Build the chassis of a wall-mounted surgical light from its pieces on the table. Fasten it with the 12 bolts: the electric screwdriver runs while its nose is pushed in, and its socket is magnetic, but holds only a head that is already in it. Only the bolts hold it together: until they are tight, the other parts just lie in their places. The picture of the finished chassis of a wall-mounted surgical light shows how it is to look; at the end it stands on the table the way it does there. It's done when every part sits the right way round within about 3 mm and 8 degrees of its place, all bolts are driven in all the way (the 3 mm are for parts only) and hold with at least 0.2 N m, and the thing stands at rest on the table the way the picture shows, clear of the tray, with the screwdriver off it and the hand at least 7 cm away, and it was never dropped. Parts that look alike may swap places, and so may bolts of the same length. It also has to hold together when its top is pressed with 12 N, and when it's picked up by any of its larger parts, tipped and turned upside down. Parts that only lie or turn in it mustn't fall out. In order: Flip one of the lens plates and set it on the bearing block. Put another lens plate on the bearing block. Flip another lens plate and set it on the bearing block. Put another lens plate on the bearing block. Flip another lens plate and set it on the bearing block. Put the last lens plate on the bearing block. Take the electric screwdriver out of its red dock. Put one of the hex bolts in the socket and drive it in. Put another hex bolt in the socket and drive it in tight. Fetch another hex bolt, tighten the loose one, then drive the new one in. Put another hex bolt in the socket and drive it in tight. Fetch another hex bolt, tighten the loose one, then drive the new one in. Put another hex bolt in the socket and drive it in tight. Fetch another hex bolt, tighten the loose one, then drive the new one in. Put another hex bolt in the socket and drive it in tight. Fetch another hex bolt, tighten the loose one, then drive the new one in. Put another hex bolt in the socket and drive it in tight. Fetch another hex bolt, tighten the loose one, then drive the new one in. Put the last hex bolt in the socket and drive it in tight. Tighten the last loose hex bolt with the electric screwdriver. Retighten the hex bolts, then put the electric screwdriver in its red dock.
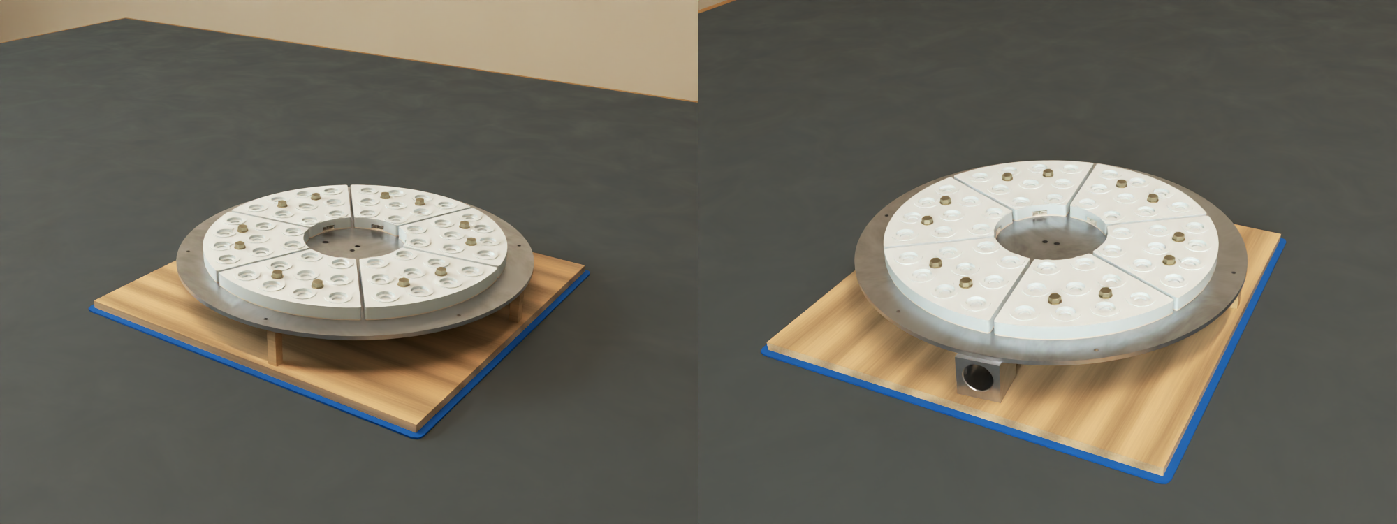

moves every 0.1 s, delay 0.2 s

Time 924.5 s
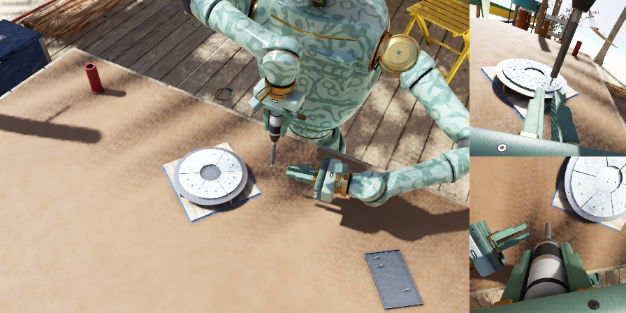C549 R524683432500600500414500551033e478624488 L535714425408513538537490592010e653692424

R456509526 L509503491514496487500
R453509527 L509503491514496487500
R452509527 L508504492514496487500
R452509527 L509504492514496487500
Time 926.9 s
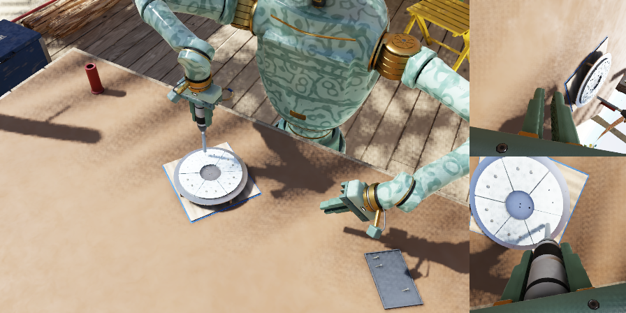C549 R477700458501600500414501551033e440637521 L557725400432568527433427513010e656669420

L510503490509486489500
L510503491509487489500
L509502491509487489500
L510502491508486489500
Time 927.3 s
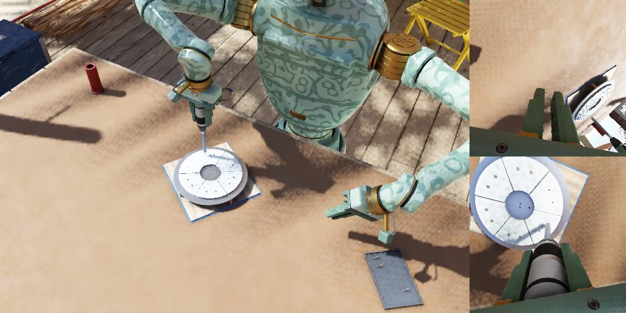C549 R477700458501600500414500551033e440637521 L561727396438575524422439490010e656667420

L510502491508486489500e495492497
L510503491507486489500
L509502491506485490500
L510503491505484490500
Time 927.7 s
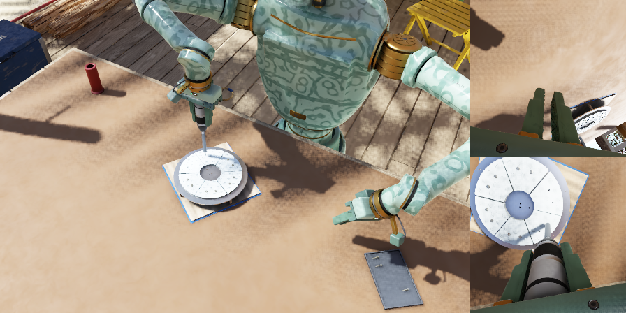C549 R477700458501600500414500551033e440636521 L566728392446581522417454467010e654665419

L510502490505484490500
L510502491505484490500
L510502491505484491500
L510503491504483491500
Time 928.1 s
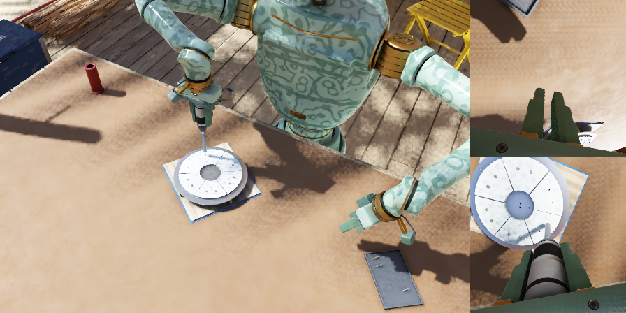C549 R477700458501600500414500551033e440636521 L570729388454587517422470445010e653663418

L510503491504483490500
L510502491505484490500
L510501490505484491500
L510502490504483491500
